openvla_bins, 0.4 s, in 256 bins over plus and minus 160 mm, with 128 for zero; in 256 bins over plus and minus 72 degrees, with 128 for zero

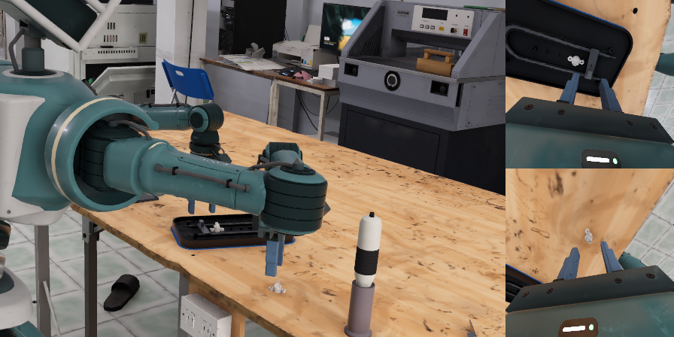R 41 182 1298, -6 95 29, -26 27 -93, 40. L -116 89 1555, -7 96 28, -94 4 -34, 38. Base. Camera 592, 6 -96 -28

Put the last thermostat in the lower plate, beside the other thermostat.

130 133 129 128 127 128 33 128 128 128 128 128 128 88 128 128 128
